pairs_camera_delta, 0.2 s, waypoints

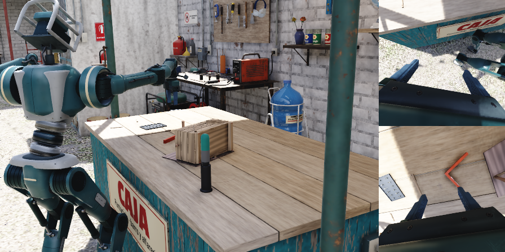R -96 -137 2198, 3 97 24, 46 20 -87, 75. L -778 -175 2173, 38 90 23, 1 24 -97, 109. Base. Camera 599, -3 -97 -24

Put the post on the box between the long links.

R: position x=+0 y=+0 z=+0 | L: position x=+0 y=+0 z=+0 | base forward=+30 left=+30 turn_left=+0.0
